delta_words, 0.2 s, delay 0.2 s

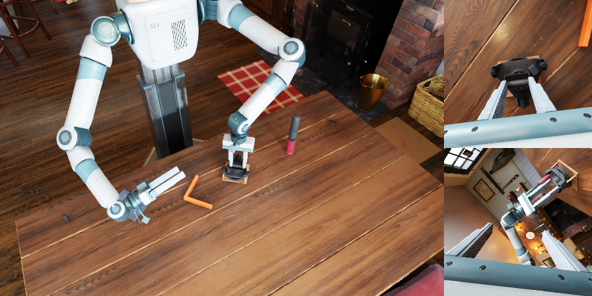R -184 992 748, 82 -17 54, -32 65 69, 114. L 53 1145 909, 0 100 0, -98 0 19, 48. Base. Camera 1220, -1 75 66, 100 2 0

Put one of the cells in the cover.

R right 0 L down 2 tipaway 0 open 15 B500500500
